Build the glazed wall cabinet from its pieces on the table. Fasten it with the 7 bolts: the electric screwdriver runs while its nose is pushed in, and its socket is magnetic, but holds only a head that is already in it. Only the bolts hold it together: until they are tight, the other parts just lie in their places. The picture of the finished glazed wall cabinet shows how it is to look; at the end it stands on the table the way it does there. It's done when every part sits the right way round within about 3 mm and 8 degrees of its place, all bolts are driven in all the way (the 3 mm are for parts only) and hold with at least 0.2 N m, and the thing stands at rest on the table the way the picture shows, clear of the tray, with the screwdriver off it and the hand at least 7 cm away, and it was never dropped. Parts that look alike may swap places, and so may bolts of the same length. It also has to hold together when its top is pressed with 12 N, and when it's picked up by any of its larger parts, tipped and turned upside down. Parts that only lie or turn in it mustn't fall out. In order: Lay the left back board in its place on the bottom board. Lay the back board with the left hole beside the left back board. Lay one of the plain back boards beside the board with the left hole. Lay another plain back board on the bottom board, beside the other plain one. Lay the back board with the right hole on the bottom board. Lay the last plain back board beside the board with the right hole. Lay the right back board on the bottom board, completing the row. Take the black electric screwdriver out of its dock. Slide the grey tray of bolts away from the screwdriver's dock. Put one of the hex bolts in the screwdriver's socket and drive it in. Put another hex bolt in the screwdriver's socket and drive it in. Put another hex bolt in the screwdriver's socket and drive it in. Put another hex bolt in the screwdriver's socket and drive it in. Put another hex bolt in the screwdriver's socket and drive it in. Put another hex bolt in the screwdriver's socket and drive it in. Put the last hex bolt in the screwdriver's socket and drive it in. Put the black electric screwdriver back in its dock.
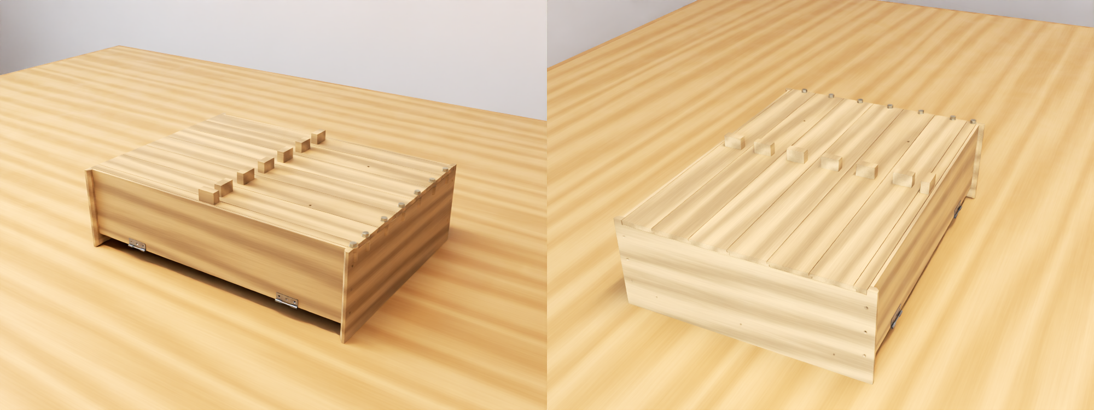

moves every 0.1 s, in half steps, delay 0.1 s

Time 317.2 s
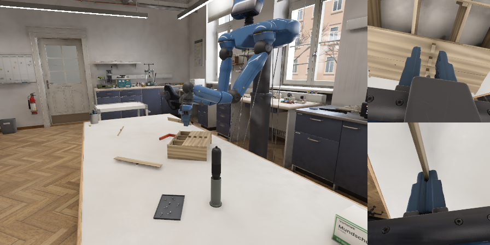C513 R495608724490592538430521431004e580556717 L501582580494600498521504598025e580541604

hold
hold
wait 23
R501498494500498502500 L499498506502498498500
R502496478495494510500 L497498528509488495500
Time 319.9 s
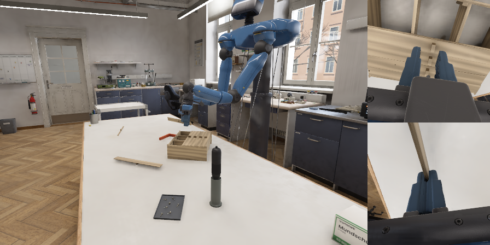C513 R495608724490592538430520431004e580556717 L502582580494600498521503598025e580540604

R502490456490490519500 L493498554519478490500
R504484432485486529500 L493496578528468483500
R506480414481480534500 L493494598534460479500
R507478404478478536500 L488492607538456478500
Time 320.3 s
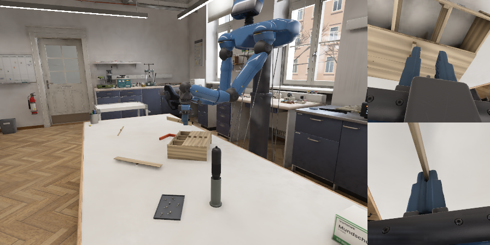C513 R496606712472592528435503424004e591556719 L500581593503599513502487599025e574537605

R507478400478478538500 L484490609540454478500
R507476402478478538500 L482492609540454478500
R507476402478478538500 L482496609540454478500
R505478402478478538500 L480494609540454478500
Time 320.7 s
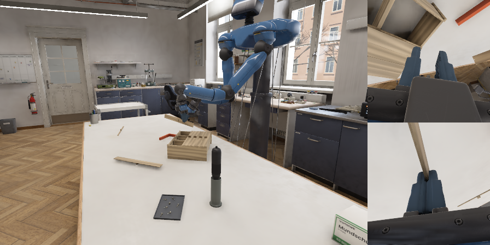C513 R497601691444582508451475416004e602555726 L497580617509590543464462586025e569533607

R503478402476478540500 L480492607540454478500
R503478402478478540500 L480488605538454478500
R507478404478478538500 L481488595536458479500
R509478406478478536500 L483492573530468485500
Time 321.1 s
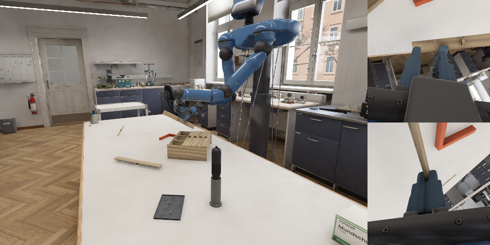C513 R498596670423562486475451416004e603554732 L492578640504572569432451555025e569533611

R510480415481478534500 L487496547519478490500
R508482432485482527500 L494498522
R506486456490490517500
R502492478495496508500 L500498500
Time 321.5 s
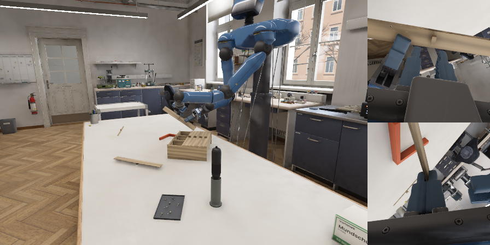C513 R500592654414541469499438422004e600554733 L490577649499564577423451540025e570534612

R501498494 L500498500502500500500
hold
L500500500
hold
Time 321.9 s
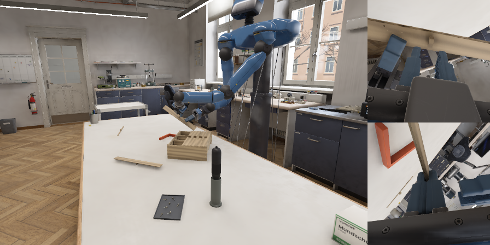C513 R500592652414539467501437422004e600554733 L490577649499563577423451540025e570534612

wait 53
L499504506
L496518518
L496528526
L494526526502502502500
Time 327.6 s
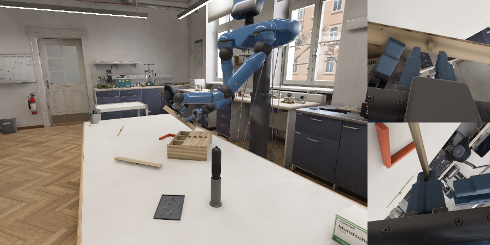C513 R500592652414539467501437422004e600554733 L490581652499563577423451540025e569533613

L494522524e489484509
L498516520
L503510514
L501506508
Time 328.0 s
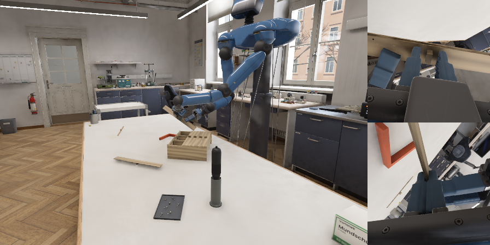C513 R500592652414539467501437422004e600554733 L489585656499563578423450540025e568531615

hold
hold
L500498500500500500474
hold
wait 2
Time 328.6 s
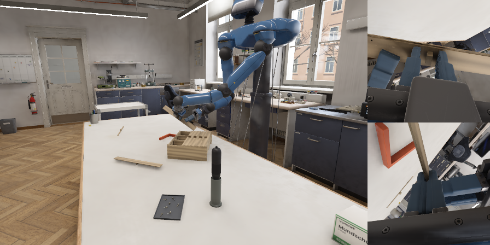C513 R500592652414539467501437422004e600554733 L489585657499563578423450540025e567531615

hold
hold
hold
hold
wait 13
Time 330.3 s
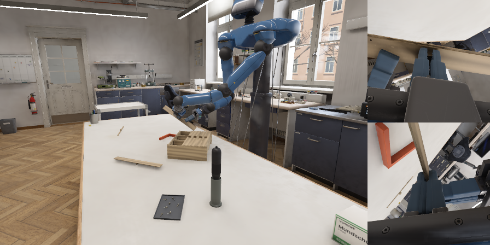C513 R500592652414539467501437422004e600554733 L489585657499563578423450540006e567531615

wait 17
R500498500500500500516
hold
hold
hold
hold
hold
R502500500
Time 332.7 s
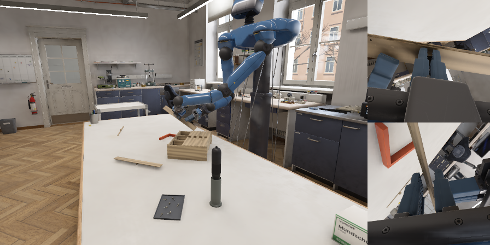C513 R500591652414539467501437422020e600554733 L489585657500563578423450540006e567531615

R516494505
R533484513
R539474516494504497500
R533466511487508493505 L502498500
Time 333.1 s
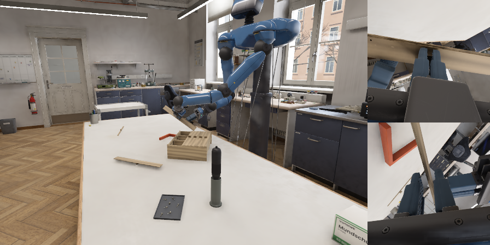C513 R506588655414539468499436423020e602552738 L489585657499563578423450540006e567531615

R504458498472516481500 L498486496492508499500
R474452481459524470503 L495470487482518498500
R456444472451528465500 L486450475472530503500
R452442471447526463500 L480436458465540509500
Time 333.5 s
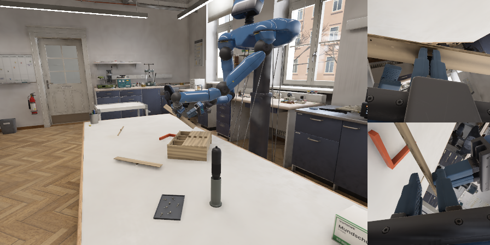C513 R502578652417547469474419447025e600553733 L488579654508572569430455555006e562526616

R452440471447522461500 L479432448464546519500
R455436470447518461503 L483440444467548529500
R453432463447512461500 L485458444472548538500
R452430459449508461500 L485478446478546542500
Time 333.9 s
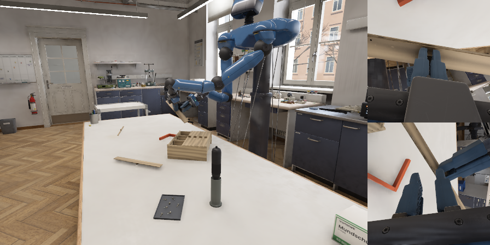C513 R492564645428556459444418486026e591555720 L483566642511588546464461585006e557519617

R459440464459504468500 L487500447484546545500
R470456473472500477500 L489512445486544545500
R483476486485498489500 L496520441486544547500
L504524438484544547500
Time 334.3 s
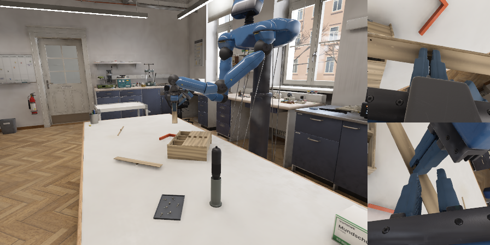C513 R485554639438557447430429505026e580555713 L481568630493594534508466594006e564528615

R502498500500500500500 L514532433480540542500
L519538425478536538500
R502498500500500500500 L526546420477528528500
R500500500 L532550417476518516500
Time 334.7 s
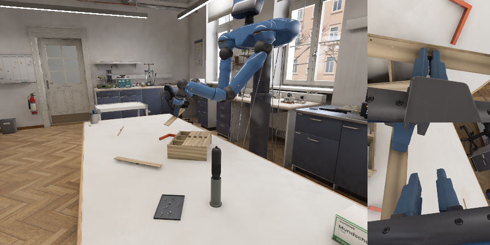C513 R485554639438557446430429505026e580555713 L485576614474594524540488591006e577539611

L532550417478506500500
L530550416481494486500
L530548416482482474500
L532540419483474464500
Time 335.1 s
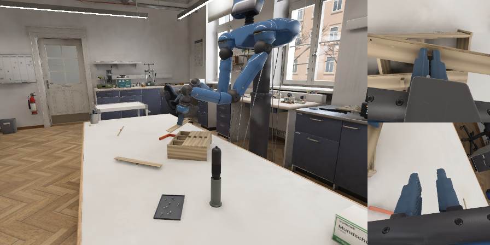C513 R485554639438557446430429505026e580555713 L492588595482598509537498593006e580540607

L528532436487474467500
L520528458490480477500
L512528477493488487500
L505526490
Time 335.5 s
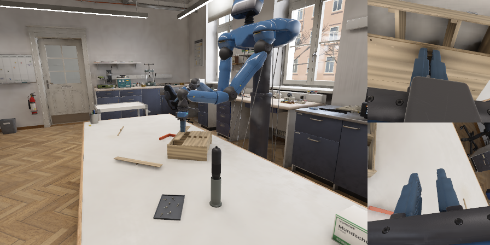C513 R485554639438557447430429505026e580555713 L496595584500600500523500597006e574535604

L502518498500498498500
hold
hold
hold
hold
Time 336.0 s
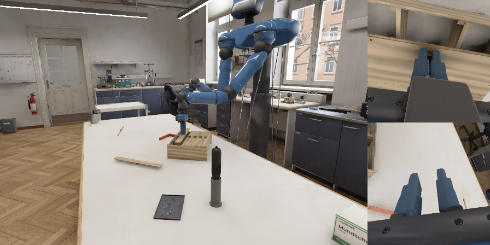C513 R485554639438557447430429505026e580555713 L496597584500600501522499598006e574535604

hold
hold
hold
hold
hold
L502500500
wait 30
L500502500
L502510500
L504516498
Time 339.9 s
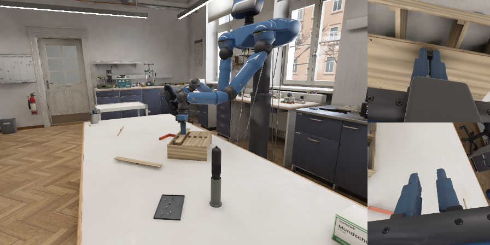C513 R485554639438557447430429505026e580555713 L496598584500600501522499598006e574535604

L502516496
L500512496
L498510500
L498508502
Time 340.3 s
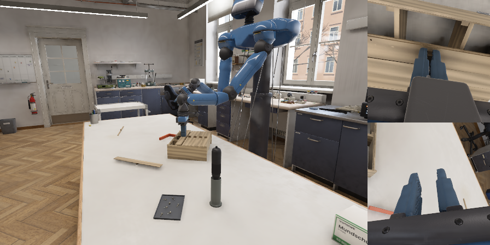C513 R485554639438557447430429505026e580555713 L497601584501600501522499598006e574535604

L500504502
L502502500500500500500
hold
hold
hold
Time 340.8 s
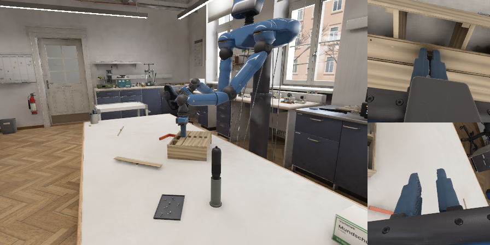C513 R485554639438557446430429505026e580555713 L497602584501600500522500598006e573535604

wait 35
L500502500
hold
hold
hold
L502500498
L504500498500500498500
L506500499
hold
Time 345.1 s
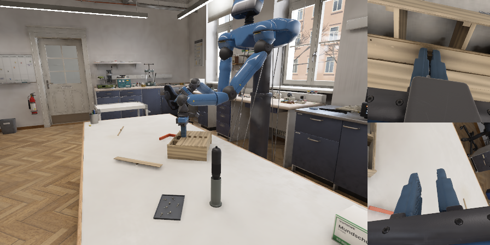C513 R485554639438557447430429505026e580555713 L497602584501600500522500598006e574535604

L504500500
L502500500500500500514
L500500500500500500513
L500500500
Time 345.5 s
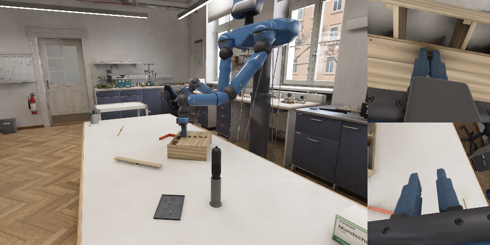C513 R485554639438557446430429505026e580555713 L498602584501600500522500598012e574535604

hold
L500492500
L500472502
L502452498
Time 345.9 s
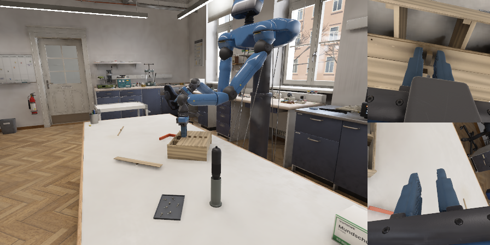C513 R485554639438557447430429505026e580555713 L498599584501600500522499598019e574536604

L503442488500498504500
L501444468501498510506
L502454438502496518500
L502464414504494524511
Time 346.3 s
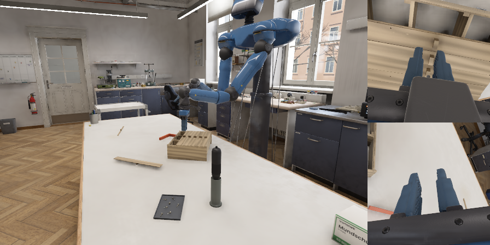C513 R485554639438557446430429505026e580555713 L498587576493600501520501598019e577537601

L503466404504494526500
L503464404504494526515
L503462406502492526500
L501462406502492526505
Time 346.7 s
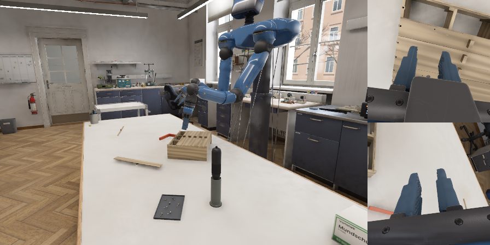C513 R485554639438557446430429505026e580555713 L498580555473596503515501599034e583538592

L501460406504494526500
L503458406503494528504
L503460406501492528500
L501462406502492526505
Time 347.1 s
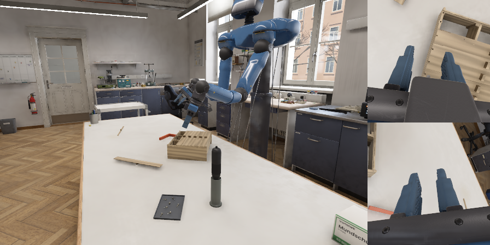C513 R485554639438557446430429505026e580555713 L499571535454589503509502600043e586536583

L499462405504494526500
L499460405503494528505
L499460407501492528500
L500464416502492524500
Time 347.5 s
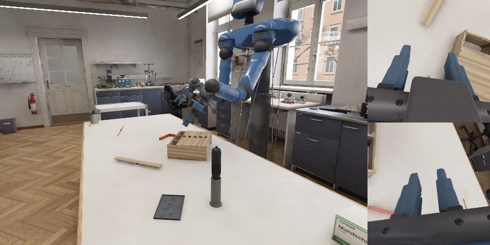C513 R485554639438557446430429505026e580555713 L498563514436577502504501600053e588531572

L500474434502494518500
L500484458501496512500
L500492482
L500496496498500500505
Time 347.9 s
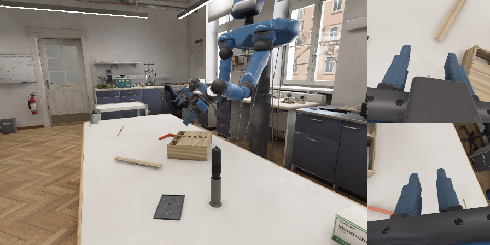C513 R485554639438557447430429505026e580555713 L498559503429571501501499600053e588526566

hold
L500500502500500500500
L500500500500500500496
hold
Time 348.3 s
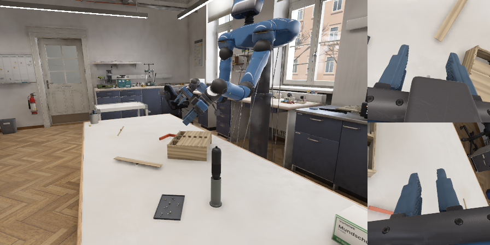C513 R485554639438557447430429505026e580555713 L498559504430571501501500600058e588526566

L500500500
L500500500500500500507
hold
hold
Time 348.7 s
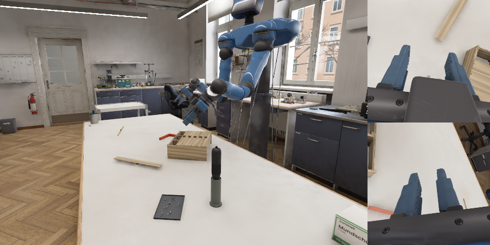C513 R485554639438557447430429505026e580555713 L498559503430571501501500600055e588526566

hold
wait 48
B500502498
B499509491
B497521481
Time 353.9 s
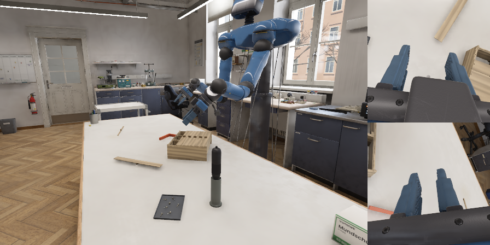C513 R485554640437557447430429506026e581555712 L496558504430571502502500600055e588526565

B495532471
B495539464
B495543460
B495543461
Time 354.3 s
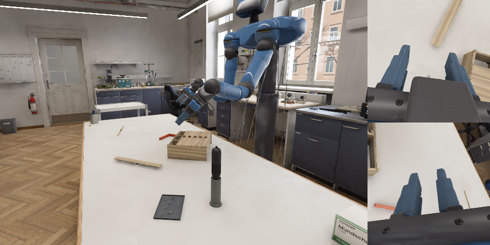C513 R490554640432557454431429513026e593555702 L488559504430571509513500599055e584526555

B495538464
B497530471
B498520480
B499509491
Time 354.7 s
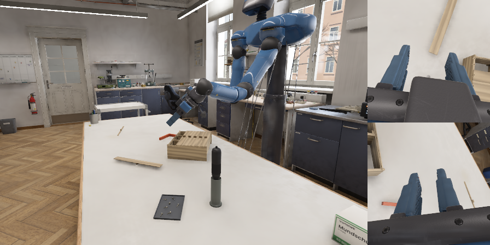C513 R494554639428557460432429518026e602555693 L479559504431571515522500598055e580526547

B497506493
B494514485
B491525474
B489533467
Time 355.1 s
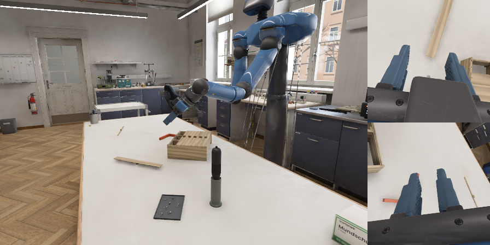C513 R496555643427557463433429522026e608555689 L475558509432571518526501596055e579526545

B487537463
B486539461
B488537463
B490531468
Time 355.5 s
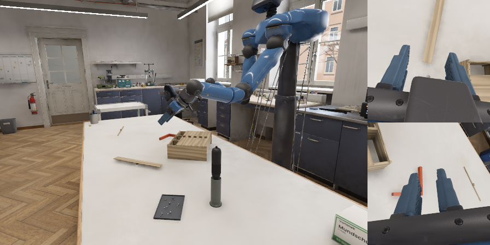C513 R506554641423557472436428529026e621555677 L470559510434571526537500593055e576526537

B492521476
B495511486
hold
hold
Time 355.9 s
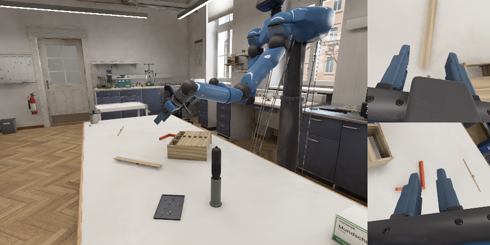C513 R509554643422557476438429532026e626555672 L466559514436571529541500591055e574526535

hold
hold
L502500498
hold
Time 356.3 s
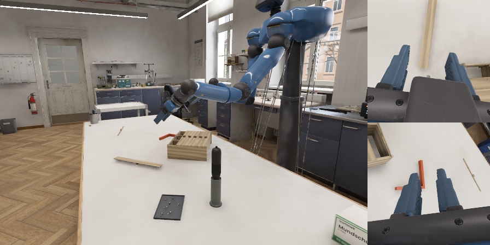C513 R508554643422557476438429532026e626555673 L466559514436571529541500591055e574526535

hold
hold
hold
hold
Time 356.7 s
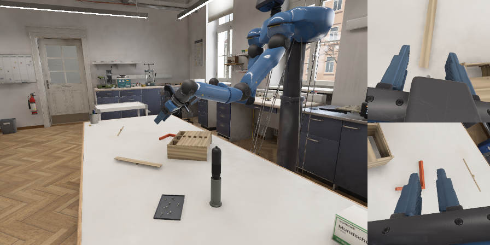C513 R509554643422557476438429532026e626555672 L466559514436571529541500591055e574526535

hold
hold
hold
hold
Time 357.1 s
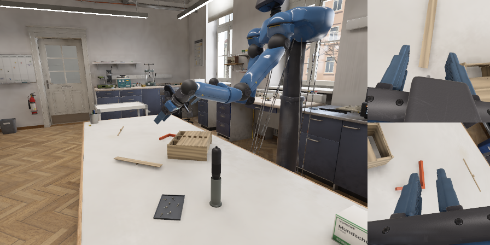C513 R509554643422557476438429532026e626555672 L466559514436571529541500591055e574526535

hold
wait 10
R500502500 L500502500
R500512500e500512500 L500512500e500512500
R500524500e500526500 L500522500e500526500
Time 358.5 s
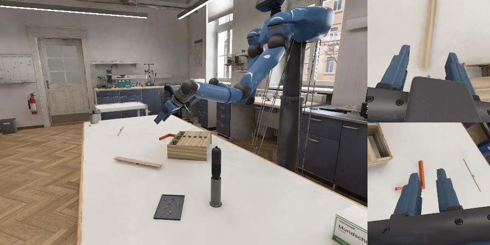C513 R508555643422557476438429532026e626556672 L466559514436571529541500591055e574527535

R500534500e500536500 L502534500e500538500
R500540500e500544500 L500542500e500544500
R500550500e500552500 L500550500e500552500
R500558500e498562500 L500556500e500560500
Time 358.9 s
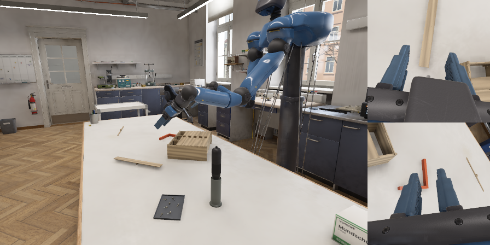C513 R509563643422557476438429532026e626565673 L466568514436571529541500591055e574536535

R502564500e498572500 L500564500e498570500
R502568500e496582500 L500568500e498580498
R502570500e492594499 L500568500e496590498
R502570500e488604497 L500570500e494598495
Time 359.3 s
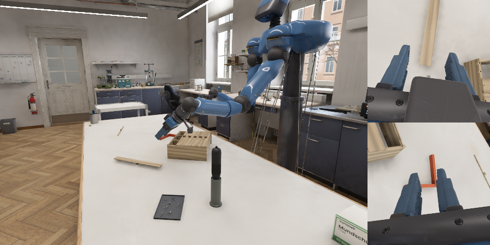C513 R508578643422558476437429532026e628575673 L467582514435571529541501591055e575547535

R500568500e484616496 L498568500e490606495
R502566500e480624496 L498566500e489612493
R502562502e478630496 L498562498e489616493
R502556502e476632496 L496554498e487618491
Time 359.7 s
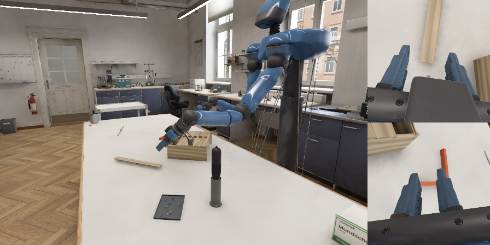C513 R508593643422558476437429532026e629585673 L467598514435570528540501591055e576558536

R502548500e474630494 L496546498e485614491
R504538500e473624493 L496536498e485608491
R504528500e473614493 L496526498e485598491
R502516500e473598493 L496516498e485582491
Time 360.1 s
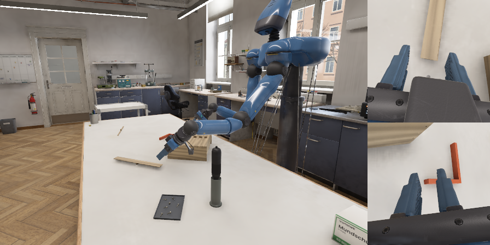C513 R508603643422558476437429532026e629595673 L467607514435570528540501592055e576568536

Re474580494 Le487566491
Re478560496 Le489548493
Re484540496 Le492532495
hold
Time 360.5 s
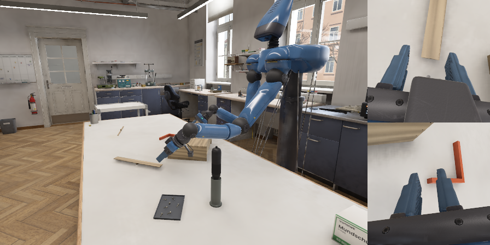C513 R509604643422557476438429532026e626604673 L466609514436571529541500591055e574576535

hold
hold
hold
hold
